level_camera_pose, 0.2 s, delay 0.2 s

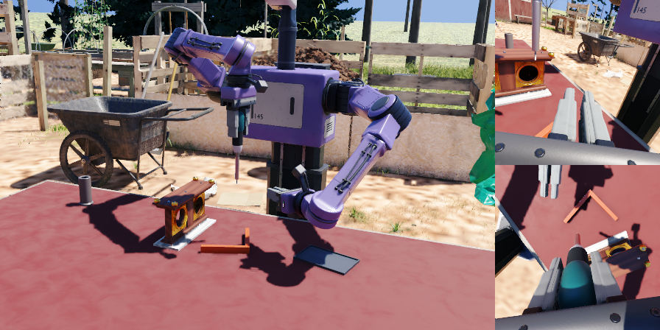R -19 277 1305, 0 100 0, -60 0 -80, 35. L 85 443 1280, -54 10 84, 84 0 54, 11. Base. Camera 593, 1 27 96, 100 -2 0
R495569576500600500440500420035 L521611570446510584584500554011 B500500500

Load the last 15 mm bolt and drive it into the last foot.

R472569570500600500440500420025 L536608564447510584584500554011
